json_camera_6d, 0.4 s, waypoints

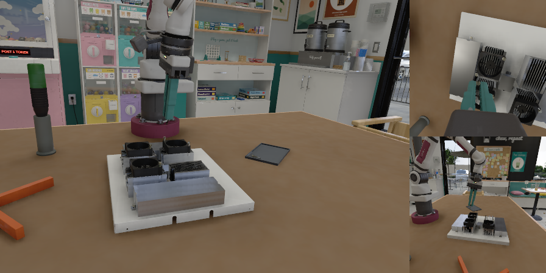R -85 -55 656, -16 88 44, 43 47 -77, 6. Camera 298, 5 -95 -30
{"arm": {"position": [-0.085, -0.055, 0.656], "rotation": [0.886, -0.067, 0.458, 0.434, 0.467, -0.770], "gripper": 0.006}}

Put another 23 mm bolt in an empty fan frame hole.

{"arm": {"position": [-0.173, -0.047, 0.638], "rotation": [0.912, -0.321, 0.257, 0.362, 0.329, -0.872], "gripper": 0.000}}
